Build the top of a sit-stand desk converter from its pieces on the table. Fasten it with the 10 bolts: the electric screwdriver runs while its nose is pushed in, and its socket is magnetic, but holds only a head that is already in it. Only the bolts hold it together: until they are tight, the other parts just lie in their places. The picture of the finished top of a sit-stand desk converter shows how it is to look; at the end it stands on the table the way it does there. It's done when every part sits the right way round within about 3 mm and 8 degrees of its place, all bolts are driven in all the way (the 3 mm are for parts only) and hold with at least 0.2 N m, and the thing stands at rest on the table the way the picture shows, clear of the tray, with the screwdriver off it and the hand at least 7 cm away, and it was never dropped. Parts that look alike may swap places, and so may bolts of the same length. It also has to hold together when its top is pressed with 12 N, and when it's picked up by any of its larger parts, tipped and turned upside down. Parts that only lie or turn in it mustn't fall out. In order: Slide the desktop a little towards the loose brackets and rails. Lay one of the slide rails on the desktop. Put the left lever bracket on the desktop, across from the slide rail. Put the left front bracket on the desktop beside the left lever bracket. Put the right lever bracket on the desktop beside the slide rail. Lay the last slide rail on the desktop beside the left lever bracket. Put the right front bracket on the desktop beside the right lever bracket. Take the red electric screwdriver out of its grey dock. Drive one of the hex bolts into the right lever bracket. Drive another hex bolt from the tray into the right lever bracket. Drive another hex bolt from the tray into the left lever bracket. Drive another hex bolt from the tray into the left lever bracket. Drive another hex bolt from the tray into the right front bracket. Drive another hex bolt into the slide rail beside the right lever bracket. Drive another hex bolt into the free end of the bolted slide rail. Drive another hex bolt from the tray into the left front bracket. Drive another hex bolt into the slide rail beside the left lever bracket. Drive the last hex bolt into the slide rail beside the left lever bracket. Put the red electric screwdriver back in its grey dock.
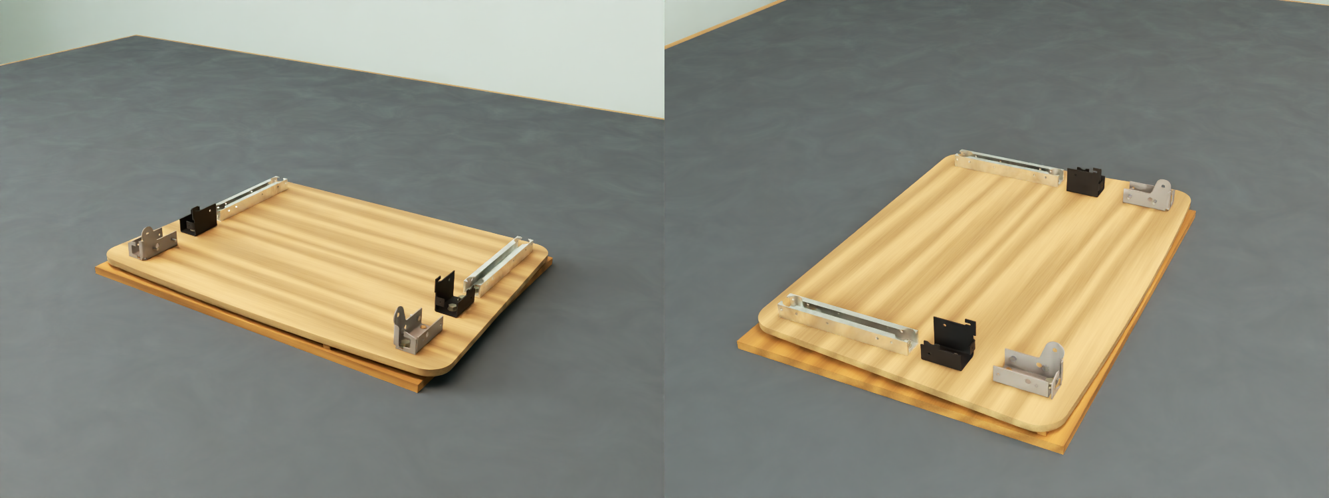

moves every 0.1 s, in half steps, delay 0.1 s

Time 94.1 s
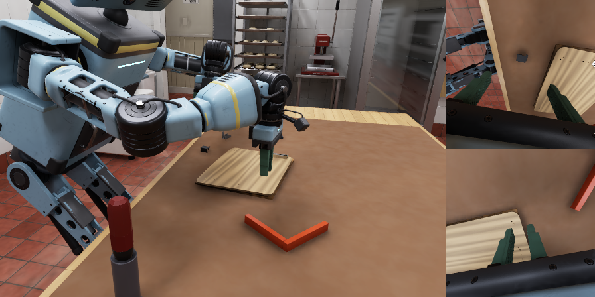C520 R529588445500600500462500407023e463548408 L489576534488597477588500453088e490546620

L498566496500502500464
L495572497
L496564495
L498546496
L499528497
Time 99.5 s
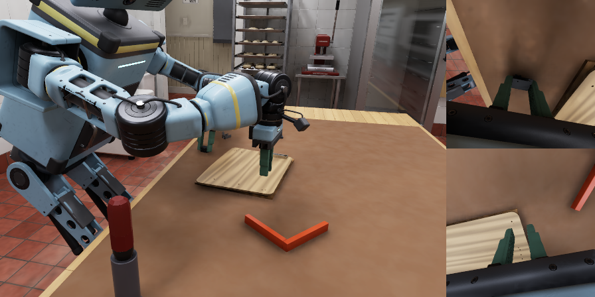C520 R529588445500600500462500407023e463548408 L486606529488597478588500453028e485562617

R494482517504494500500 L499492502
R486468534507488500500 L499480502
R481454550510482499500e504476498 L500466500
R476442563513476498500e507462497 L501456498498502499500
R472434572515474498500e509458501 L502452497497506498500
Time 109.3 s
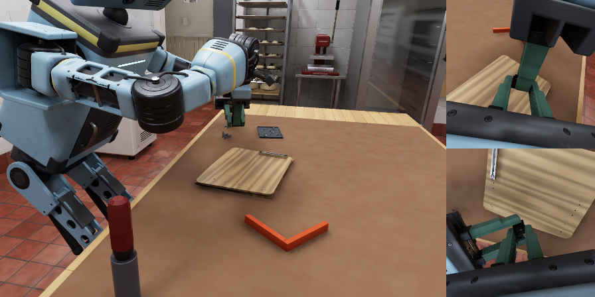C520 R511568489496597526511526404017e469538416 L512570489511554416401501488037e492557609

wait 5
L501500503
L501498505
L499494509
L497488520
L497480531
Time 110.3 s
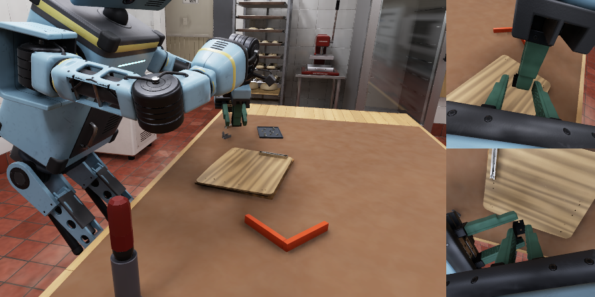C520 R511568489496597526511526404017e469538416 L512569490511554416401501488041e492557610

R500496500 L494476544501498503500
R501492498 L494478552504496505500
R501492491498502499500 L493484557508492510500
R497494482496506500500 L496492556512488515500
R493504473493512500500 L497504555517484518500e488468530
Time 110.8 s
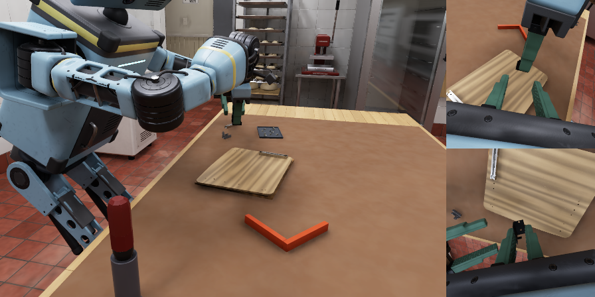C520 R512567488496597525511526404017e469537415 L511564502512557418401497484041e488552620

R491518462490518501500 L498512553520480521500
R489536449487526502500 L499516551521478522500
R486552442485530502500 L496516552521480522500
R484558438484532504500e474514463 L495514551520480524500
R484558438482534503500 L495514551520478524500
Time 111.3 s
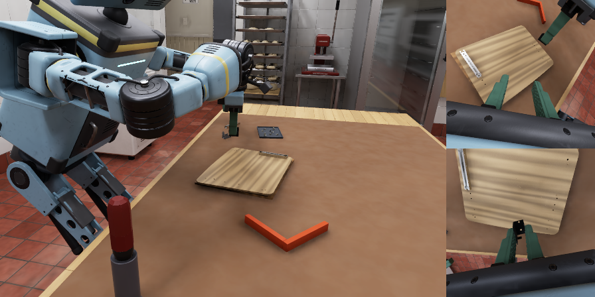C520 R509574477500599516491515402017e465539408 L510566517513572432408483464041e485545627

R485558444483530501500 L495516551521478522500
R487560452486526501500 L496516552522478521500
R491560462490520501500 L498516553521478520500
R493556473493514500500 L498514553522476518500
R496548484496508500500 L498514553521474515500
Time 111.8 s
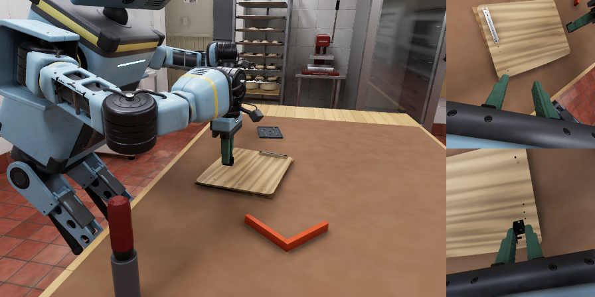C520 R505590463500600502465502406017e458545401 L509570531509586450423474442041e482541631

R497538493 L498514553520474513500
R498526499 L495514553522472511500
R502514501 L495514553523472512500
R502506501 L495514553524472510500
L495512553523472509500
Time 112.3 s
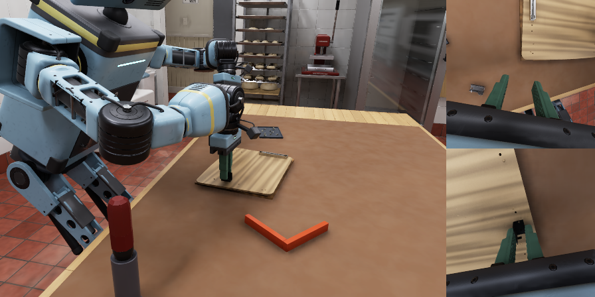C520 R504599460500600500462500407017e456549400 L508574546508595471444480420041e480538634

L495510551522472511500e495486509
L495510551522472511500
L496510549521474508500
L496510542518478509500
L496508530515484507500
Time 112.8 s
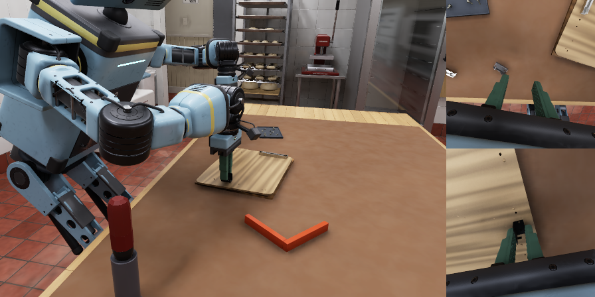C520 R505599460500600500462500407017e456549400 L507577560504600492469494405041e478535636

L497504520510490504500
L498502511
L500500504502498501500
hold
hold
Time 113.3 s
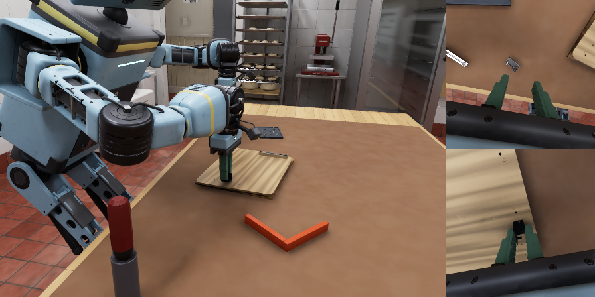C520 R504599461500600500462500407017e456549400 L506578566501600500477500403041e478535636

hold
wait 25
R499502502
R499504502
R498506503
R500506504e505496503
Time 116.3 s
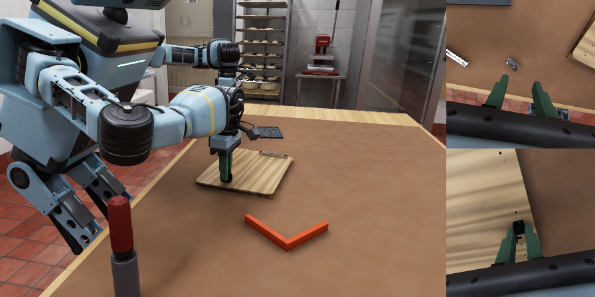C520 R504600461500600500462500407017e456549400 L506578565500600500477500403041e478535636

R500506504
R499504502
R498504499
R498504499499502502500
hold
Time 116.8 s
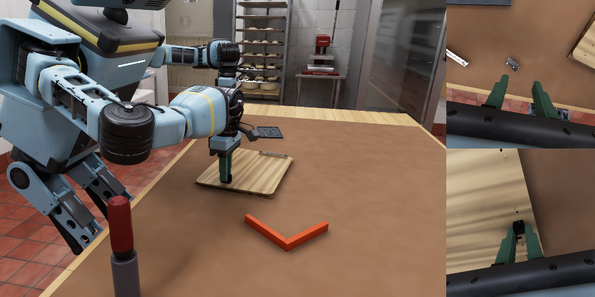C520 R504601461500600500462500408017e457549401 L506578565501600500477500403041e478535636

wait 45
R500504500500500500497
R502502501
hold
hold
hold
hold
hold
hold
hold
hold
R502500501
hold
hold
hold
hold
hold
hold
hold
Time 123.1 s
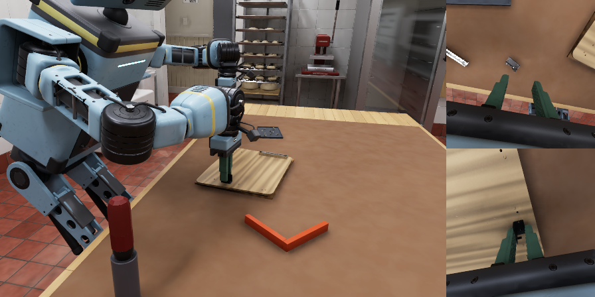C520 R504601461500600499461499408017e457549401 L506578565500600500477500403041e478535636

hold
hold
hold
hold
hold
hold
hold
hold
hold
hold
hold
hold
hold
R500502500500500500509
hold
R500500500
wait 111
R500498500 L500502500500498500503
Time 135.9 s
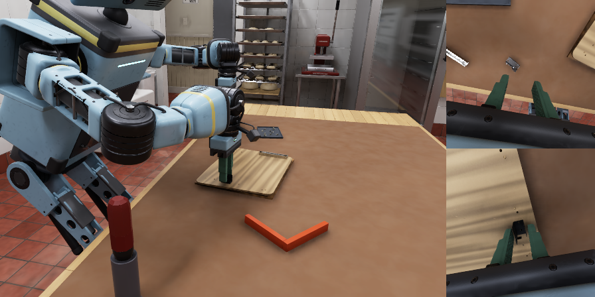C520 R504601461500600499461499408026e457549401 L506578565500600500477500403041e478535636

R501496498 L502502501500494500500
R501486498 L501506503500486500497
R500472500 L500508504500478500500
R500460500 L500510504500472500500
R500452500 L501512505500466500500
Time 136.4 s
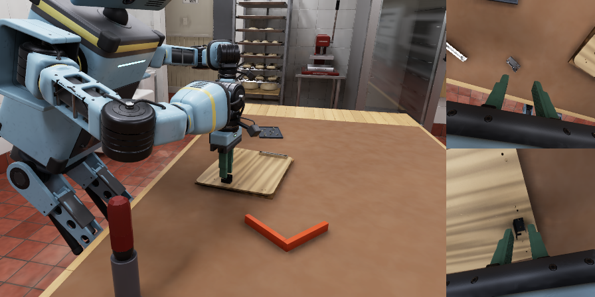C520 R504597461500600499461499408026e457548401 L506580566500600500490500400041e478536637

R500454500 L500512507500464500500
R500462500 L498510508500464500500
R500476500 L498510508500462500500
L499510506500462500503
R500498500 L499512506500464500500e493496507
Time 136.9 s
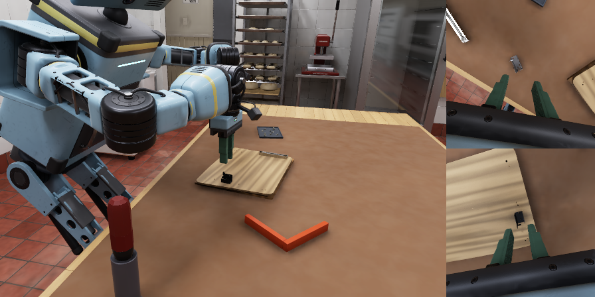C520 R505587461500600499461499408026e459543400 L506583568500600501525500403041e476537638

L499512506500464500497
L499510506500462500500
L500510507500462500497
L500514507500466500500
L500518504500468500500
